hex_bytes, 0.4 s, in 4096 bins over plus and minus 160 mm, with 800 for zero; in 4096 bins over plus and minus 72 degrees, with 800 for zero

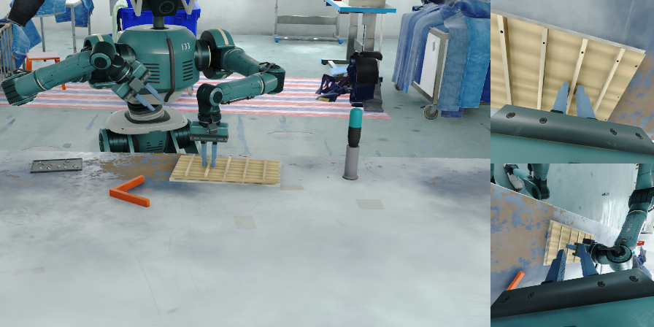R -251 496 1813, 63 71 32, 62 -71 33, 26. L -88 674 1801, 0 100 1, -100 0 7, 16. Base. Camera 705, 1 35 94, 100 -3 0

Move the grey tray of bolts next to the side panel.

800800800800800800C33800801721800800800DA6800800800
